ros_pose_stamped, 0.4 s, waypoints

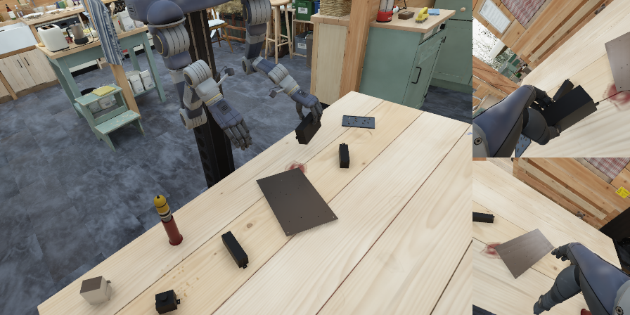R 375 -209 1023, -6 15 -99, 100 -2 -7, 96, tips 15 -12 123, 21 106 124, 4 106 125, -13 107 122, -28 104 102. L 392 176 894, 20 9 -98, -97 -14 -21, 33, tips 15 -22 124, 21 -70 125, 4 -70 125, -12 -70 122, -27 -69 109. Base. Camera 1007 -695 1562, -63 47 -62, 66 74 -12
right_pose: {position: {x: 0.3753, y: -0.2086, z: 1.0230}, orientation: {x: -0.715, y: -0.694, z: -0.031, w: 0.078}}
right_gripper: {position: 0.0960}
right_thumb: {thumb_x: 0.0150, thumb_y: -0.0120, thumb_z: 0.1231}
right_index: {index_x: 0.0211, index_y: 0.1057, index_z: 0.1242}
right_middle: {middle_x: 0.0039, middle_y: 0.1062, middle_z: 0.1253}
right_ring: {ring_x: -0.0126, ring_y: 0.1067, ring_z: 0.1216}
right_little: {little_x: -0.0282, little_y: 0.1043, little_z: 0.1022}
left_pose: {position: {x: 0.3919, y: 0.1764, z: 0.8940}, orientation: {x: -0.755, y: 0.647, z: -0.049, w: 0.099}}
left_gripper: {position: 0.0329}
left_thumb: {thumb_x: 0.0148, thumb_y: -0.0219, thumb_z: 0.1243}
left_index: {index_x: 0.0214, index_y: -0.0699, index_z: 0.1252}
left_middle: {middle_x: 0.0042, middle_y: -0.0699, middle_z: 0.1251}
left_ring: {ring_x: -0.0124, ring_y: -0.0698, ring_z: 0.1217}
left_little: {little_x: -0.0273, little_y: -0.0687, little_z: 0.1091}
base: {forward: 0.0000, left: 0.0000, turn_left: 0.000}

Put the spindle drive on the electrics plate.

right_pose: {position: {x: 0.4424, y: -0.1143, z: 0.9773}, orientation: {x: -0.716, y: -0.659, z: -0.092, w: 0.209}}
right_thumb: {thumb_x: 0.0149, thumb_y: -0.0119, thumb_z: 0.1231}
left_pose: {position: {x: 0.4117, y: 0.1205, z: 0.9041}, orientation: {x: -0.643, y: 0.704, z: -0.140, w: 0.266}}
left_gripper: {position: 0.0185}
left_thumb: {thumb_x: 0.0141, thumb_y: -0.0541, thumb_z: 0.1133}
left_index: {index_x: 0.0199, index_y: -0.0518, index_z: 0.1200}
left_middle: {middle_x: 0.0046, middle_y: -0.0602, middle_z: 0.1216}
left_ring: {ring_x: -0.0126, ring_y: -0.0661, ring_z: 0.1208}
left_little: {little_x: -0.0272, little_y: -0.0658, little_z: 0.1085}
